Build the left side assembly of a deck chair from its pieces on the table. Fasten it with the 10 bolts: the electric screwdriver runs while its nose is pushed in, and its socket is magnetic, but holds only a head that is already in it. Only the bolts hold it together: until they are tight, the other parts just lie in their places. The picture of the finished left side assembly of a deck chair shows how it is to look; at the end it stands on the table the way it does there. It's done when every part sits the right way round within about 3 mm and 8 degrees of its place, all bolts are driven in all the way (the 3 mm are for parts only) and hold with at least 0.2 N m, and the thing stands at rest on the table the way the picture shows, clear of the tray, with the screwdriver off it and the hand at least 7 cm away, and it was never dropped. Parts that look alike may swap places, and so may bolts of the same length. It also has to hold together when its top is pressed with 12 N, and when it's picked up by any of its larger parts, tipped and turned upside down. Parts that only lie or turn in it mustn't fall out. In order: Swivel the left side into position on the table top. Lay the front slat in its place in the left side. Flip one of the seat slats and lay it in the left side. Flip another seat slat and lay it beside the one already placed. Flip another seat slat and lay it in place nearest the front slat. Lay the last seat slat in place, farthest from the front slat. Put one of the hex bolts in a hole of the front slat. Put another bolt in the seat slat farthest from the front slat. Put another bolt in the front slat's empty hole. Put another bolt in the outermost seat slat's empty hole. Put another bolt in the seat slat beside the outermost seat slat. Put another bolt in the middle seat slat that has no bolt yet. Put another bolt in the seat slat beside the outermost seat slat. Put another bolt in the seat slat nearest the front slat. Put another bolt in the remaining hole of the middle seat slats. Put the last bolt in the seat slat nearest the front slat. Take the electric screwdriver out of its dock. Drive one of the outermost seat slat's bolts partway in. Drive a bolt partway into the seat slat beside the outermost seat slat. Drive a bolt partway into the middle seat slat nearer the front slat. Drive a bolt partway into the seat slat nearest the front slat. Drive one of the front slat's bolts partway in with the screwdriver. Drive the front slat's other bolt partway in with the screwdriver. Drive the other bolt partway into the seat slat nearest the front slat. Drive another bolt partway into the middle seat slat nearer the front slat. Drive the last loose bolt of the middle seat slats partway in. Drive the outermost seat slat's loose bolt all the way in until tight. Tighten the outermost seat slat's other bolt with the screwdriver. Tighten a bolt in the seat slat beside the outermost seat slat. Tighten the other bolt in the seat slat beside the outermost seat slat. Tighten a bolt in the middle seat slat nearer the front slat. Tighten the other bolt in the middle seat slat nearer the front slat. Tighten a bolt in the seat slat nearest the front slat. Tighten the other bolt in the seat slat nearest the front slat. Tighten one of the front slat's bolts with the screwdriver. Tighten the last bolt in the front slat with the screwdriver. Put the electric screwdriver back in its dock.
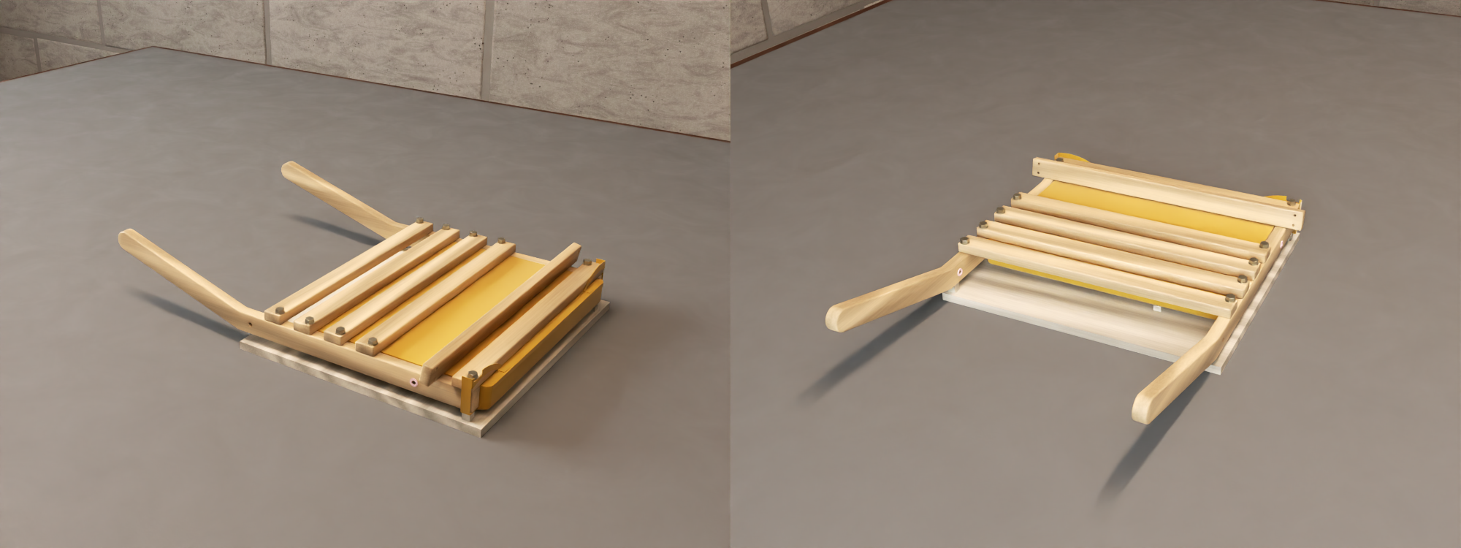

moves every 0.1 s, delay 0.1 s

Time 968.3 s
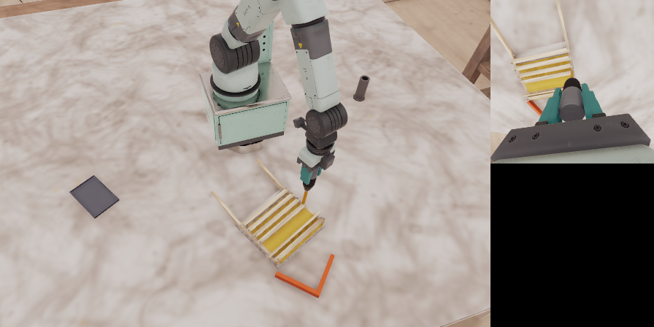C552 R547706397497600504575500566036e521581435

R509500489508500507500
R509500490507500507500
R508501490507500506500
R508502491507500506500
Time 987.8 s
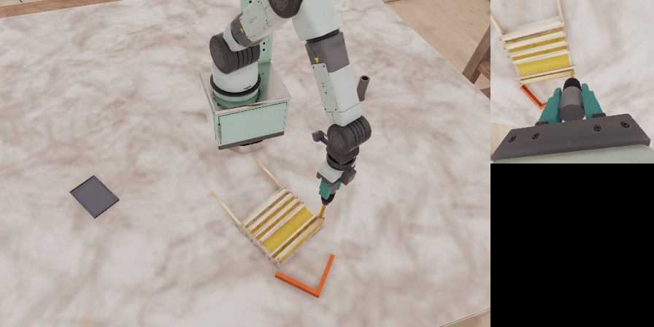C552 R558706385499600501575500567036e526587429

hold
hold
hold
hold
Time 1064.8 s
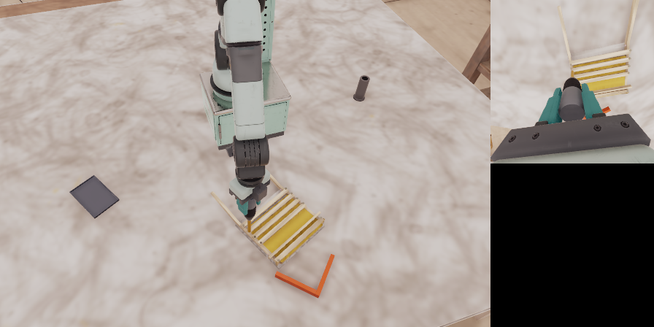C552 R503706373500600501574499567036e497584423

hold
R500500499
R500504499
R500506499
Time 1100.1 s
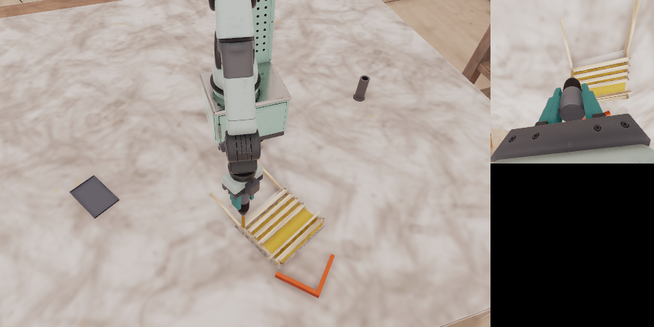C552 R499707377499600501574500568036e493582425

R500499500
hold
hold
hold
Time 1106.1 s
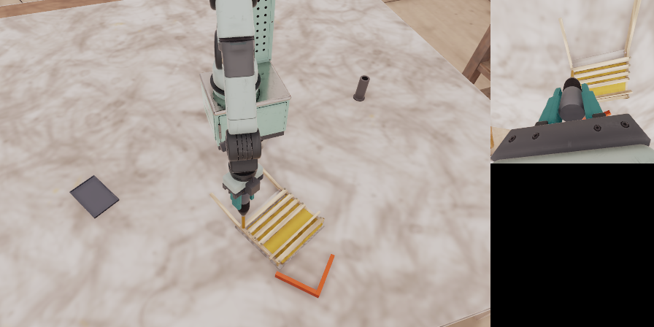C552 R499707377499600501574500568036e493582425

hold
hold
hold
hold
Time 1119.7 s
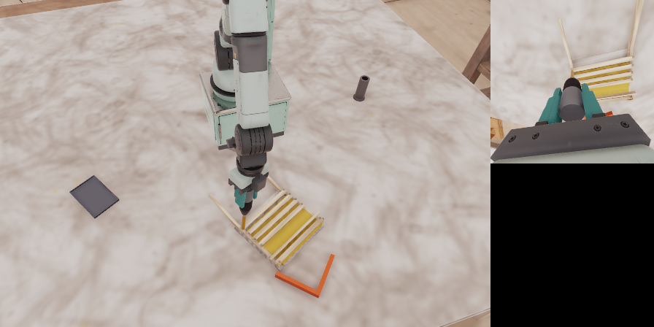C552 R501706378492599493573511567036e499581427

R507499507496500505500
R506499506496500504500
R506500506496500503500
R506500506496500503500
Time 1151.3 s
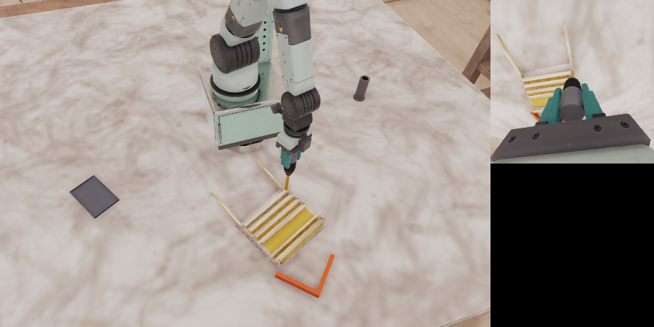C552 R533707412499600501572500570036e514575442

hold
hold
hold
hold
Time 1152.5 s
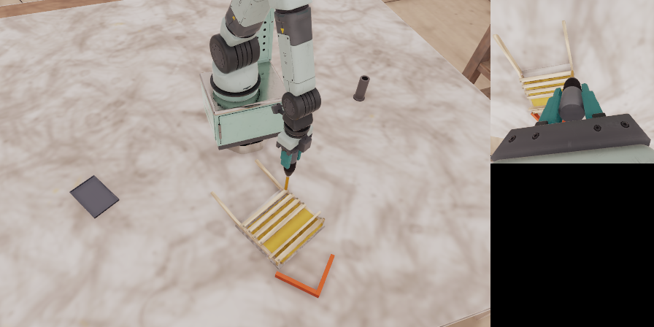C552 R533707412498600500572501570036e515576443

R499498499
hold
hold
hold
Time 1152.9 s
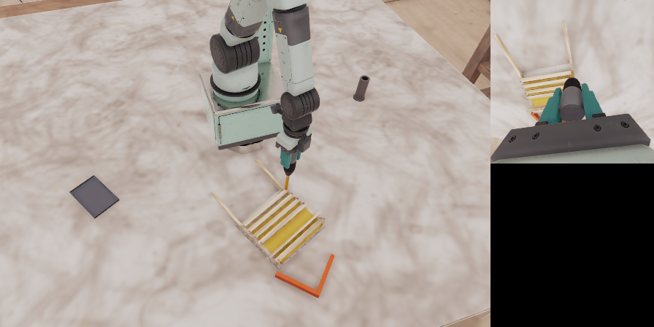C552 R533707412500600501572499570036e514575442

hold
hold
hold
hold
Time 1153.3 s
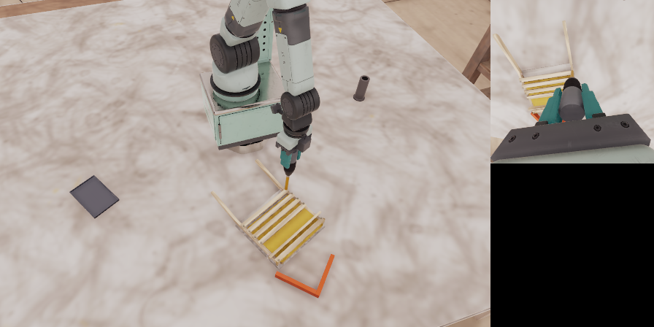C552 R533707412500600501572499570036e514575442

hold
R501499501
R502503502
R502506503
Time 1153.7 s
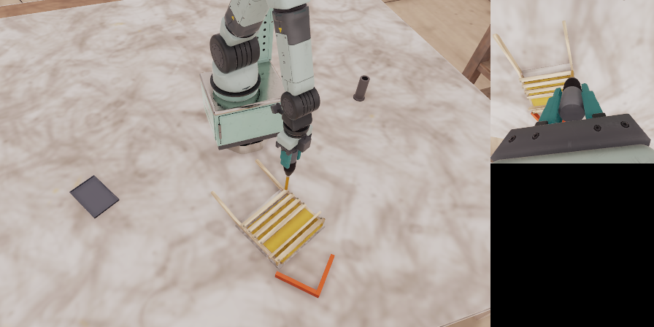C552 R533707412499600501572500570036e515575443

R500503502
R498497500
R498497499
hold
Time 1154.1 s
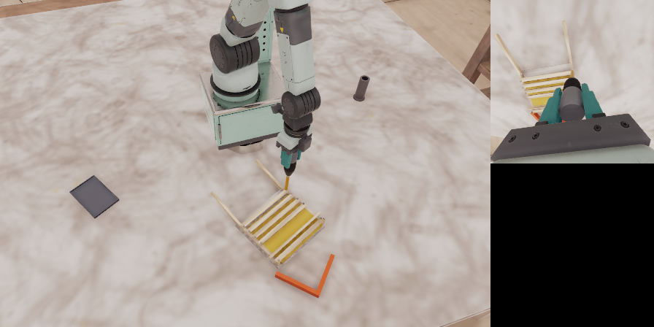C552 R533707412499600501571500570036e514575443

hold
hold
hold
hold
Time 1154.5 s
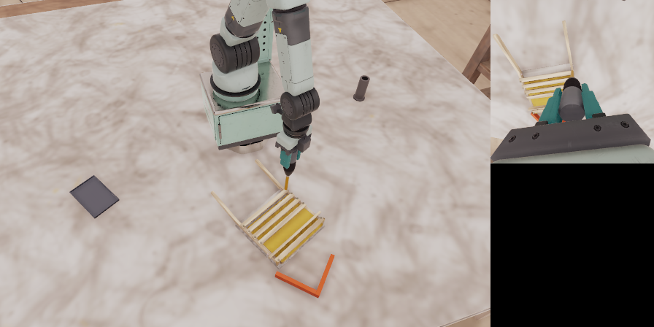C552 R533707412500600501572499570036e514575442

hold
hold
hold
R500499501
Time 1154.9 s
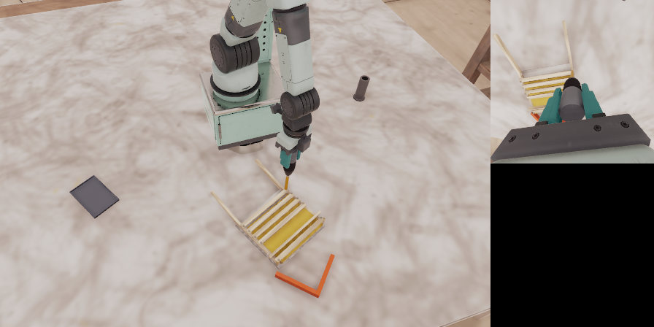C552 R533707412500600501572499570036e514575442

R501501502
R503504503
R503505503
R500500500
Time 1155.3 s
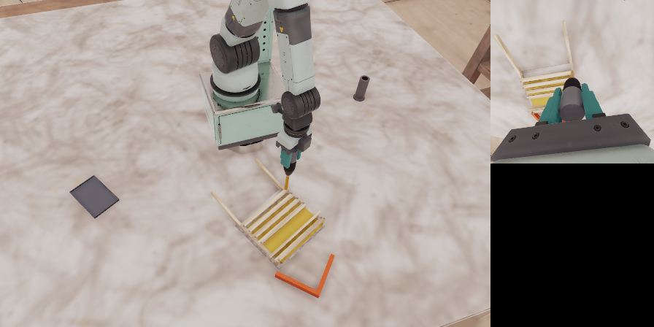C552 R533707412499600500572501570036e515575443

R498497499
R498498499
hold
R500498500
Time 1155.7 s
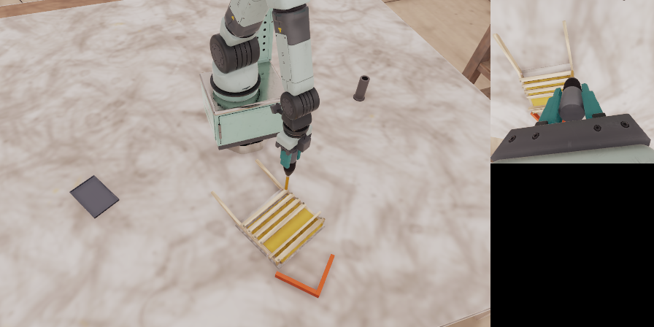C552 R533707412500600501572499570036e513575442

hold
hold
hold
hold
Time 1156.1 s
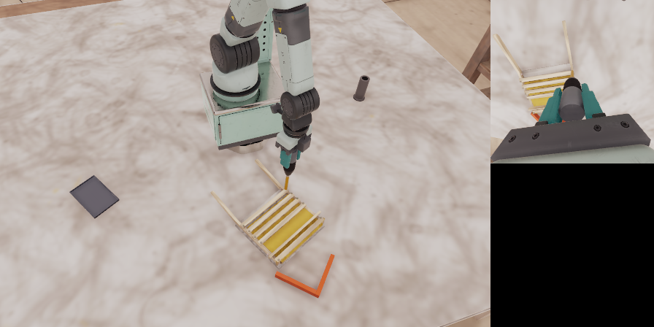C552 R533707412499600501572500570036e514575442

hold
hold
R502499501
R503503502
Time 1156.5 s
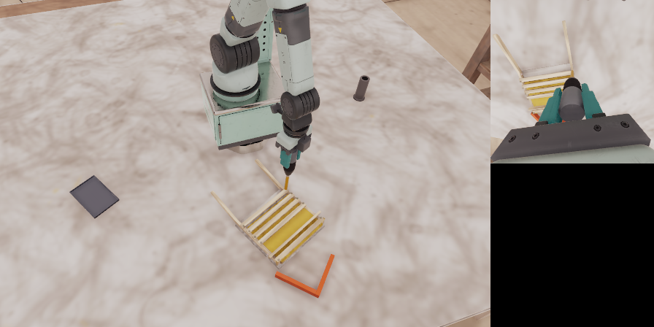C552 R533707412499600501572500570036e514575442

R503505503
R500501500
R499497498
R499497498
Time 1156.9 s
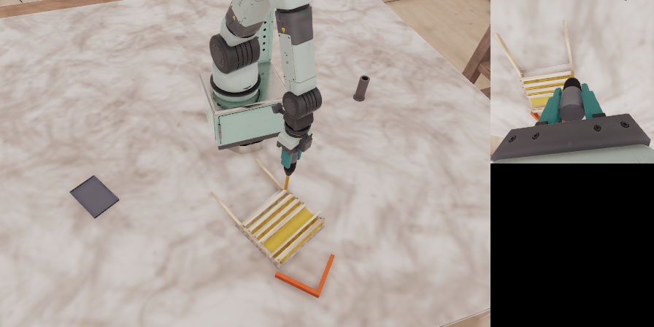C552 R533707412498600501571501571036e515575443

hold
hold
hold
hold
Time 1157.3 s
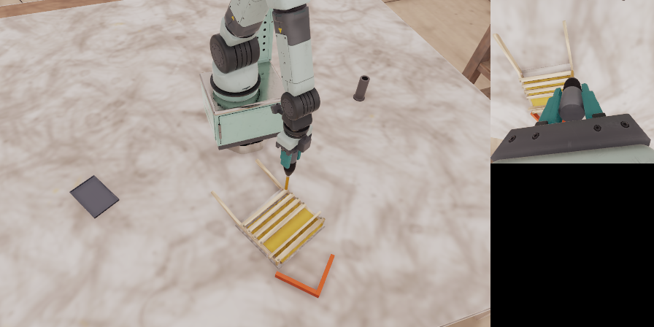C552 R533707412500600502572499570036e514575442

hold
hold
hold
hold
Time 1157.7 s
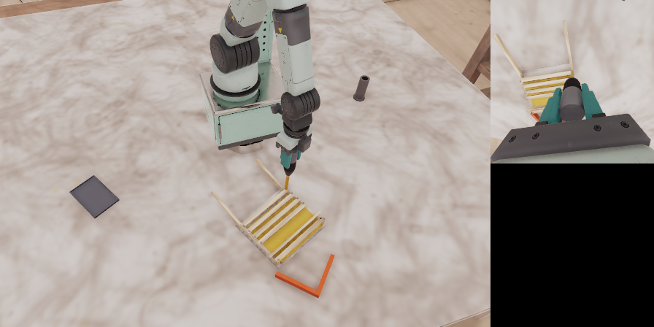C552 R533707412500600502572499570036e514575442

R501499501
R502502502
R503505503
R501503502
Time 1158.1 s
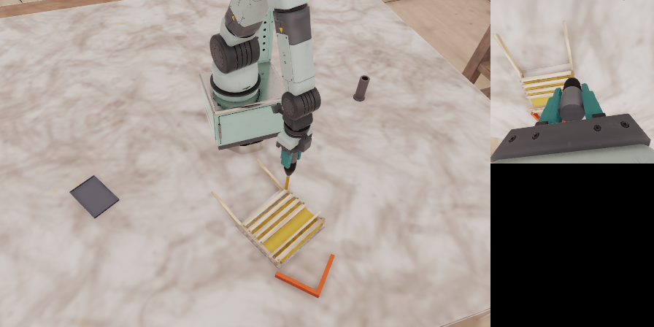C552 R533707412499600501572500570036e514575443

R499498500
R499497499
hold
hold
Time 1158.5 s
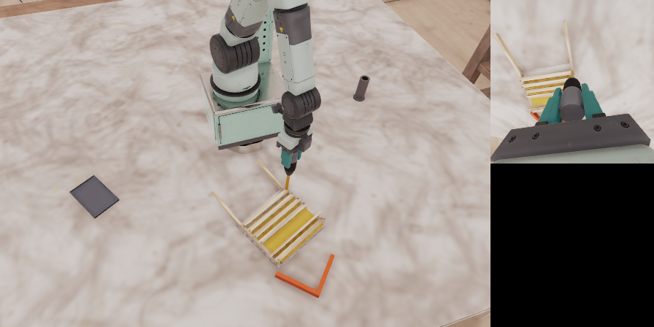C552 R533707412499600501572500570036e514575442

hold
hold
hold
hold
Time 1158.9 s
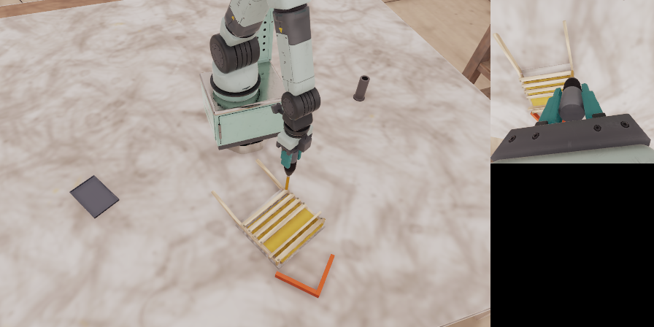C552 R533707412500600501572500570036e514575442

hold
hold
R501499501
R502501502
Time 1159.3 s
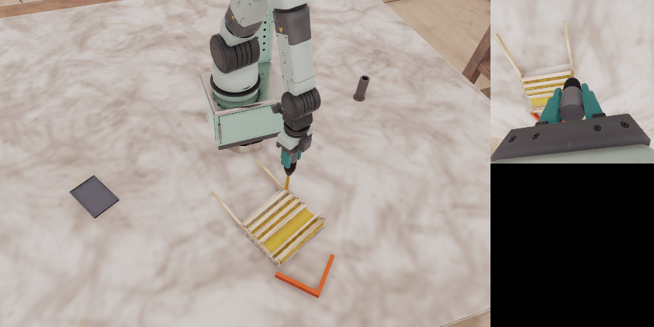C552 R533707412499600501572500570036e514575442

R503504503
R502505502
R500500501
R498497500
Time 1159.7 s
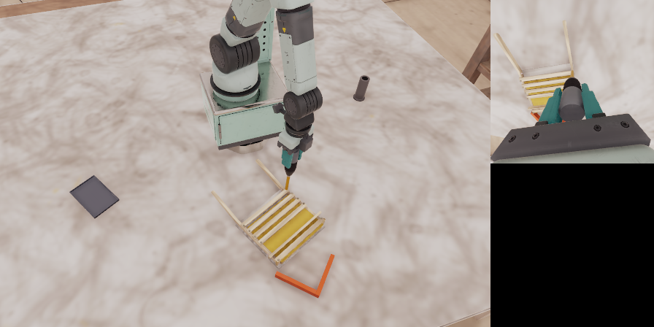C552 R534707412498600500571501571036e515575443

R499498500
hold
hold
hold
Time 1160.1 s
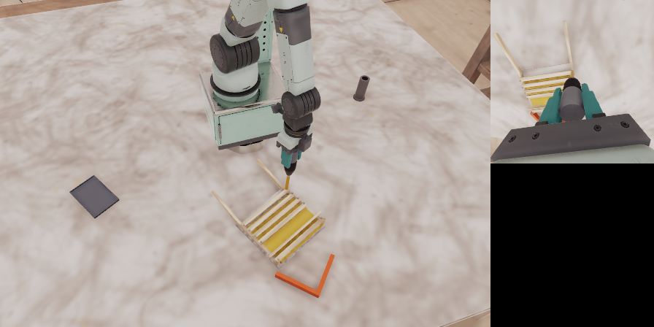C552 R534707412499600501572500570036e514575443

hold
hold
hold
hold
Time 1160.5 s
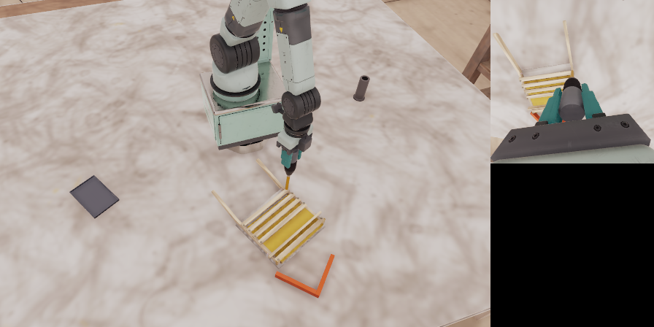C552 R534707412499600501572500570036e514575443

R501499501
R502500501
R503503502
R502506502
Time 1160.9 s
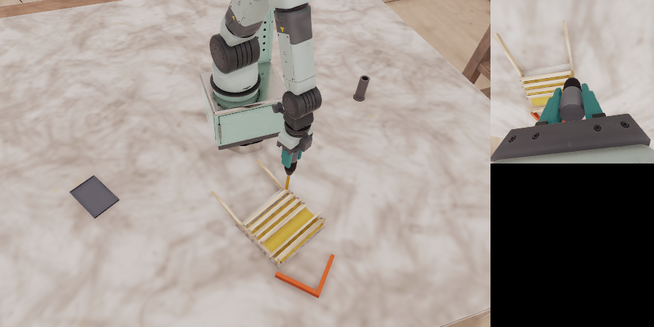C552 R534707412499600501572501570036e515575443

R500502501
R498496499
R498497499
hold
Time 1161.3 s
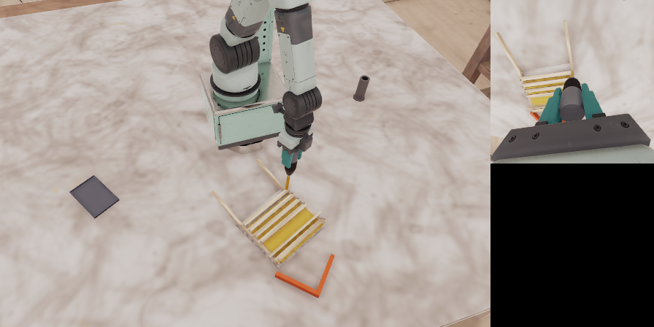C552 R534707412499600501571500570036e514575443

hold
hold
hold
hold
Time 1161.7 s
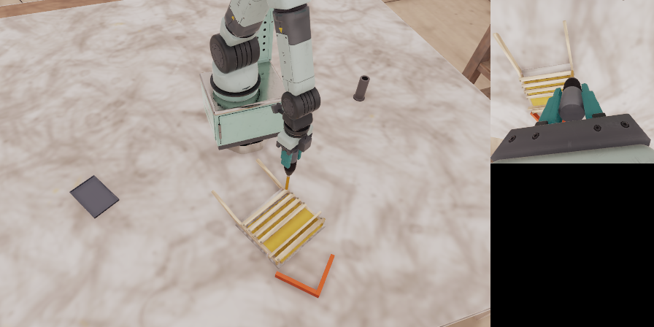C552 R533707412500600501572499570036e514575442

hold
hold
hold
R501499501
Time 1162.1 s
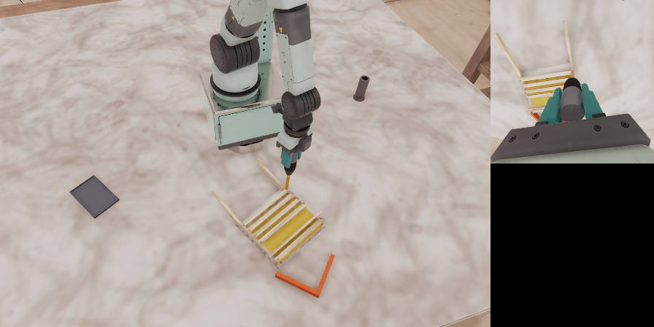C552 R533707412500600501572499570036e514575443

R502503502
R502506503
R501503501
R499497499
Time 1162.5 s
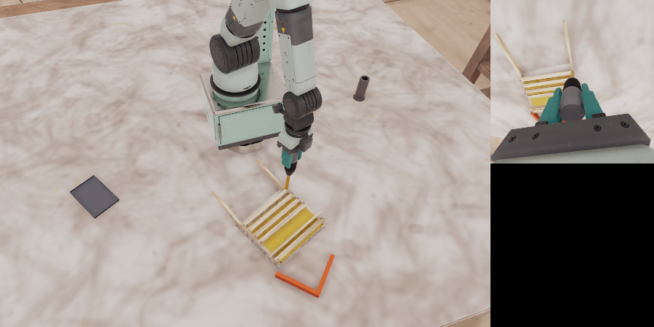C552 R534707412498600500571501570036e515576443

R498497499
hold
hold
hold
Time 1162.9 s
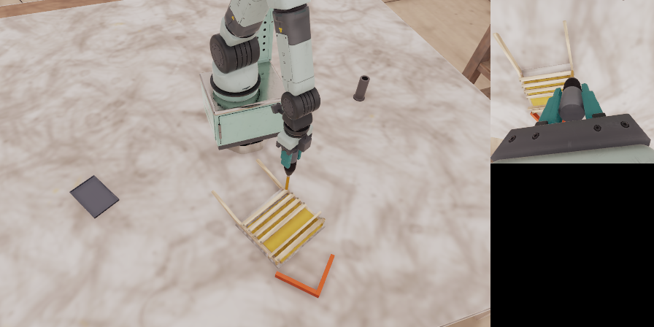C552 R533707412500600501572499570036e514575442

R500499500
hold
hold
R500499500
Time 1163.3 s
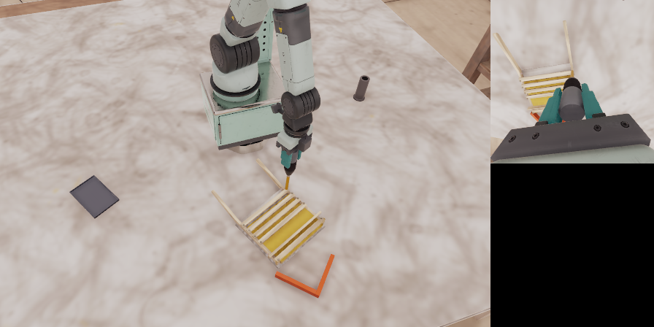C552 R533707412500600501572499570036e514575442

hold
hold
hold
hold
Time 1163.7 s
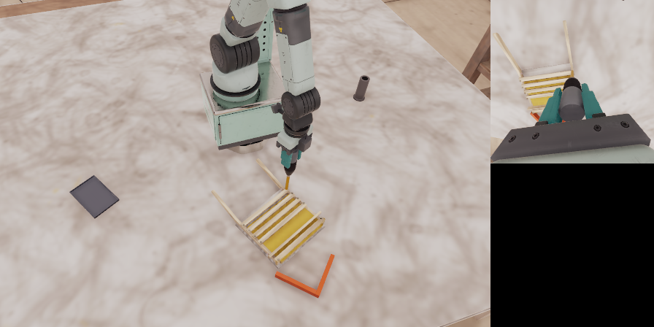C552 R533707412500600501572499570036e514575442

hold
hold
hold
hold
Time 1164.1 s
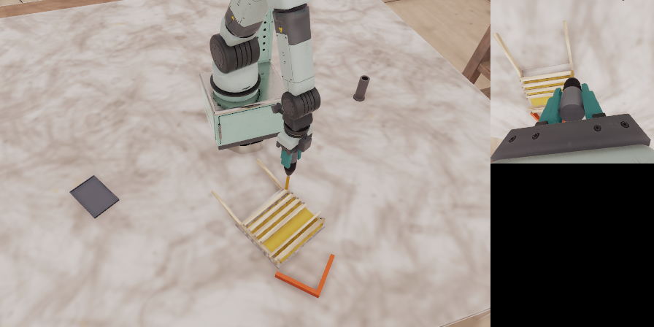C552 R533707412500600501572499570036e514575442

hold
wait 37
R500498500
R501496499
R504496497503500503500
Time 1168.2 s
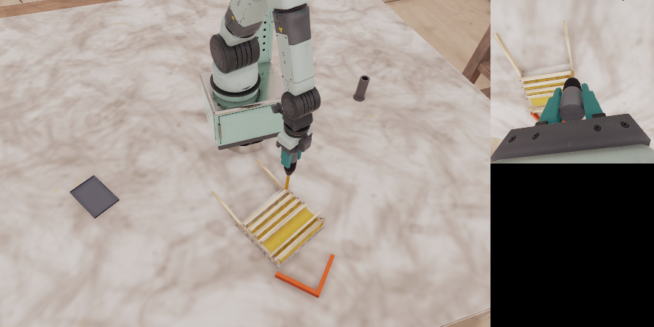C552 R533707412500600501572499570036e514575443

R506498494505500505500
R507500492506500506500
R508500491507500506500
R508500491506500506500
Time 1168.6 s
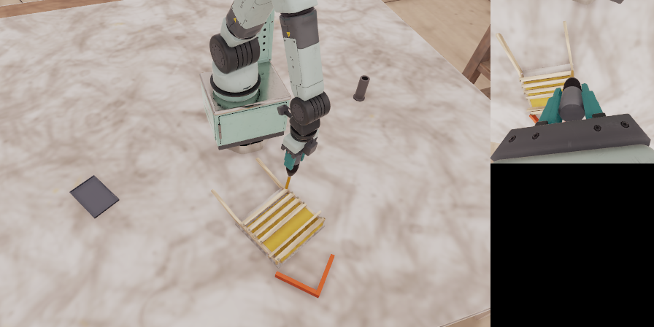C552 R536706409492599510571499570036e519579438

R508500492505500506500
R507501492505500506500
R507502492505500505500
R507502492505500505500
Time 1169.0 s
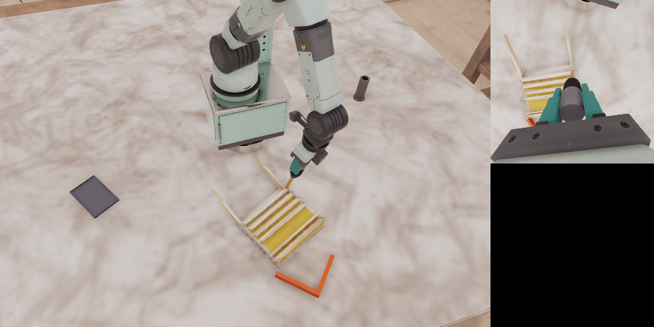C552 R539707406483597518572499570036e523583434

R508501492505500506500
R507502492505500506500
R506502493504500505500
R504501496502500503500
